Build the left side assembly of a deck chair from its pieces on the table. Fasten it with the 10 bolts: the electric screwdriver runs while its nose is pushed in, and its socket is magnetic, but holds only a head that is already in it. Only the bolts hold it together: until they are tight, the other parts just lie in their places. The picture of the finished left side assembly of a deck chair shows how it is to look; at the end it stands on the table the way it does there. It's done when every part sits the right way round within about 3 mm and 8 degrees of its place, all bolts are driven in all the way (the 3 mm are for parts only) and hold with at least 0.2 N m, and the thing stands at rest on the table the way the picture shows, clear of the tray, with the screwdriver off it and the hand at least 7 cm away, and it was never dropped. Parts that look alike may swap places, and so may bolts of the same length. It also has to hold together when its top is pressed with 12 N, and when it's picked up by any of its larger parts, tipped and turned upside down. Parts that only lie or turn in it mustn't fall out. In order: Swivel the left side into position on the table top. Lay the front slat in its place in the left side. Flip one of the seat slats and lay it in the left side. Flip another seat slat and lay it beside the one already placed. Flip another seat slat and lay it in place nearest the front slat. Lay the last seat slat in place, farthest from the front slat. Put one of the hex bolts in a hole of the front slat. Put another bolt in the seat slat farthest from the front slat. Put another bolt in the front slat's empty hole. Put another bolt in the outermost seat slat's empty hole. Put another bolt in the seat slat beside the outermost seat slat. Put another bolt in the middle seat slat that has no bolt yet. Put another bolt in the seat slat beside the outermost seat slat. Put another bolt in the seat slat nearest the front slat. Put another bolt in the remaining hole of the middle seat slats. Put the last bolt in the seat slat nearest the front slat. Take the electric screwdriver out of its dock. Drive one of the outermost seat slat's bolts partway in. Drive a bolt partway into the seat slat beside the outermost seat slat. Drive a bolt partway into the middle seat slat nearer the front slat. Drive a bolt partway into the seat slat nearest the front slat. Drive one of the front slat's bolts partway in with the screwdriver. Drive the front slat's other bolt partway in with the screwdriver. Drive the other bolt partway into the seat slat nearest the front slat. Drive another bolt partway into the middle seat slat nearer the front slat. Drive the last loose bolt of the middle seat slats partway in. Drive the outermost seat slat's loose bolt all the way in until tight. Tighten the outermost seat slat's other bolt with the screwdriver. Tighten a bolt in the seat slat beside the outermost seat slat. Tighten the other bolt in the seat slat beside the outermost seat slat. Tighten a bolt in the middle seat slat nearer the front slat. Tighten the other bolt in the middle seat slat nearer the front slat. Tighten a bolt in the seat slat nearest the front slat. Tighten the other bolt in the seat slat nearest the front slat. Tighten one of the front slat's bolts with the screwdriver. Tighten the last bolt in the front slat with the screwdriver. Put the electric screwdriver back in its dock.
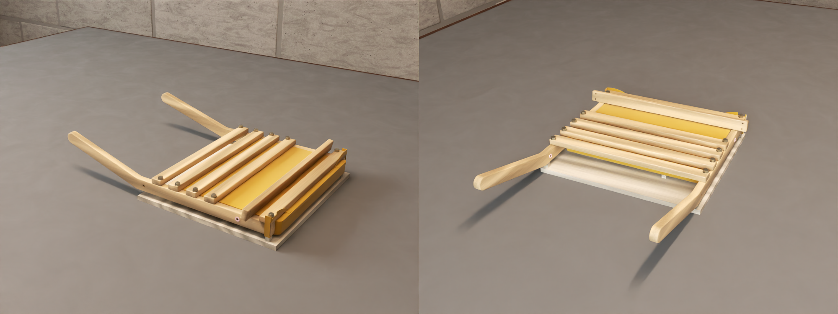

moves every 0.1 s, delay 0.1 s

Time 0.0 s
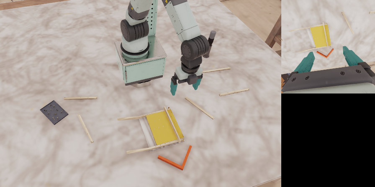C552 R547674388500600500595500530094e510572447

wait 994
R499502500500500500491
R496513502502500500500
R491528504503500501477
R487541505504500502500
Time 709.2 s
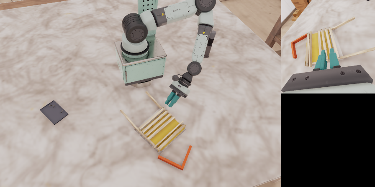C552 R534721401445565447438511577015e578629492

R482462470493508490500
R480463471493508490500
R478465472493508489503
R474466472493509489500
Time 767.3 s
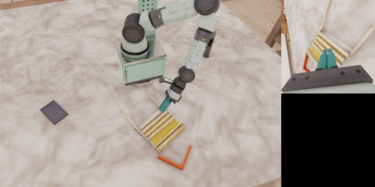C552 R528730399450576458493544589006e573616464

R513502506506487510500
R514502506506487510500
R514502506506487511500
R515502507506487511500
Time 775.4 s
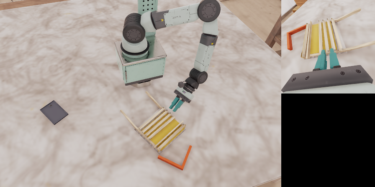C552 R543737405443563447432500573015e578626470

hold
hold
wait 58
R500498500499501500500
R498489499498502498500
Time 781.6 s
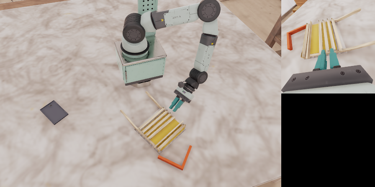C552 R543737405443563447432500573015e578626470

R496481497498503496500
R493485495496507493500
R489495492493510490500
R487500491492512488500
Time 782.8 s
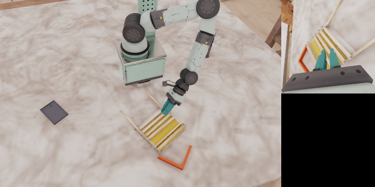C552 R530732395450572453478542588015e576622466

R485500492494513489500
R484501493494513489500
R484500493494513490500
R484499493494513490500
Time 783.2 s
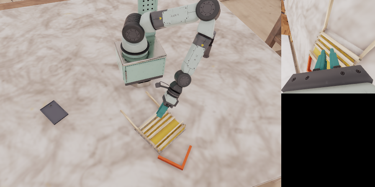C552 R523732392453576455504552585015e575622461

R483499493494514489503
R481499494494514489500
R481499494495513490500
R480500494495514490496
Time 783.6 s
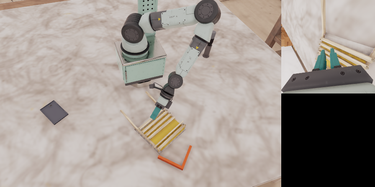C552 R514732388457580458533557575018e571620450

R480500494495515490500
R479500494495515490500
R479500495495514491500
R479500496496514491500
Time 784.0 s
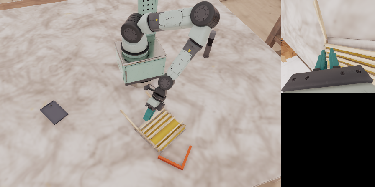C552 R506732386460583461554556563014e566618441

R480500497496513491500
R479500497496513491500
R478500497496515491500
R477501498496515491500
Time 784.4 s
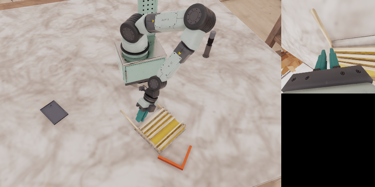C552 R496732384464586464575550543014e554613427

R477501498496515491500
R476501498496516491500
R477501498497516491500
R476500499497516491500
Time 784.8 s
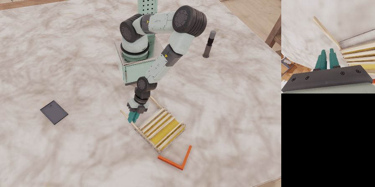C552 R487732383467588466588541524014e544610419

R477500499497515492500
R475500499497516492500
R475500499497516492500
R475501500498516492500
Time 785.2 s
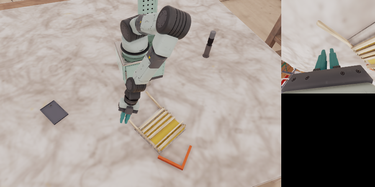C552 R476732383471591470595530499014e527606411

R475501501498517492500
R476501501498516492500
R476500502498516492503
R476500503498515493500
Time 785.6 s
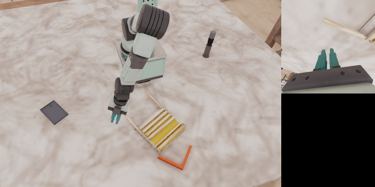C552 R465733383475593473595518474014e507602406

R479501503498514494500
R479501502498515493496
R477502503499516493500
R476502504499517493500
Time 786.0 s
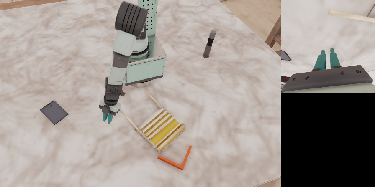C552 R454733384480595476586505449016e485599407

R476502503499517493500
R476502504499517493500
R477502504499517494500
R477502505500517494500
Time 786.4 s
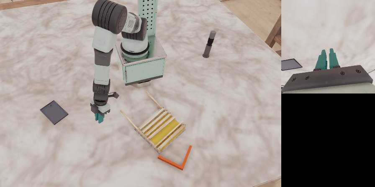C552 R444734386484596479572497431013e471599410

R479502505500516494500
R486501503500510496500
hold
hold
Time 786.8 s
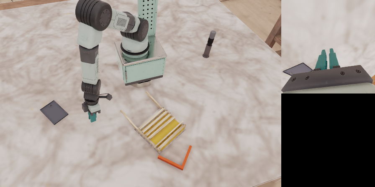C552 R436735387487598483555492417013e458599415

hold
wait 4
R496500502500504499500
R487501505500511496500
R481501506500516495500
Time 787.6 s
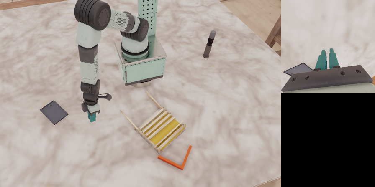C552 R435735388487598483553492416013e457599416

R479501507500518494500
R478502507500518494500
R478502508501517495500
R481502507501517495500
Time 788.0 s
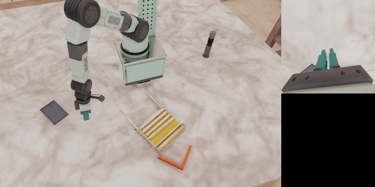C552 R425736391492599486525489404013e443601423

R483501505501516495500
R483501505501515496503
R482501507501516496500e484506511
R482502507502517495496
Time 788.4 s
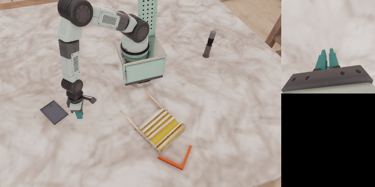C552 R418736393496599489503489401016e438603427

R481502507502518495500
R482502508502518496500
R482501508502517496500
R482500508502518496500
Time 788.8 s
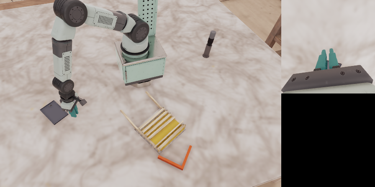C552 R410737396500600493476493403012e432606430

R483501507503518496500
R483502507503518497500
R484501507503517497500
R484501508503518497500
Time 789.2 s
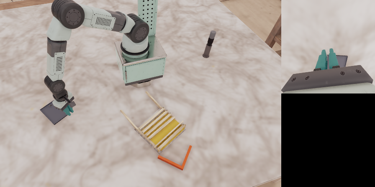C552 R402738400505600496447500415012e428609432

R486502508504518497500
R486501508504517497500
R486501506504517497500
R487501506504517498500
